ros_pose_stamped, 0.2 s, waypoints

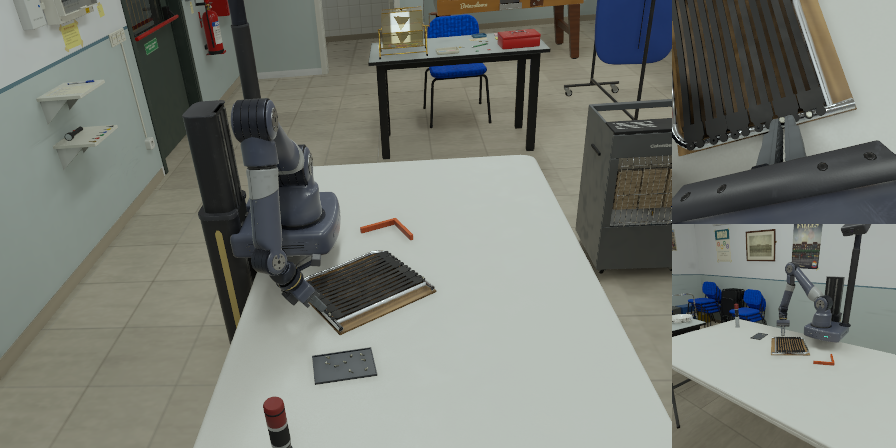R 146 -293 39, 43 30 -85, 57 -82 0, 6. Base. Camera 399 -1564 986, -13 87 -48, 99 9 -10
pose: {position: {x: 0.1457, y: -0.2928, z: 0.0393}, orientation: {x: -0.918, y: -0.288, z: -0.259, w: 0.081}}
gripper: {position: 0.0061}
base: {forward: 0.0000, left: 0.0000, turn_left: 0.000}

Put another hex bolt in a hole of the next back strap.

pose: {position: {x: 0.1457, y: -0.2932, z: 0.0379}, orientation: {x: -0.919, y: -0.287, z: -0.258, w: 0.080}}
gripper: {position: 0.0001}
base: {forward: 0.0000, left: 0.0001, turn_left: 0.000}
